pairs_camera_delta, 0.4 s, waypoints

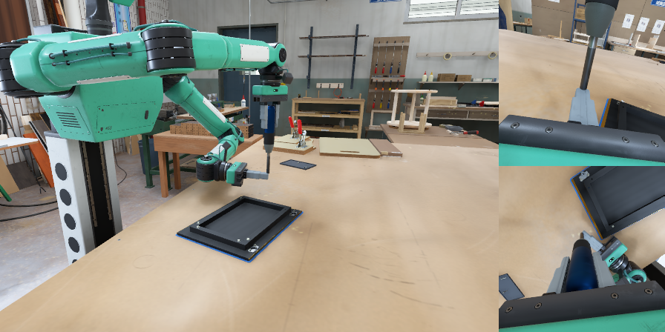R 65 -135 958, -1 96 27, -78 17 -60, 34. L 53 34 1009, 98 11 -17, -19 27 -94, 0. Base. Camera 391, 0 -96 -28

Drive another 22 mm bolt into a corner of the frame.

R: position x=+0 y=-3 z=-1 rotation rx=+0.0 ry=+0.0 rz=+0.0 grip=-34 | L: position x=-1 y=-2 z=-1 rotation rx=+0.0 ry=+0.1 rz=-0.4 | base forward=+0 left=+0 turn_left=+0.0
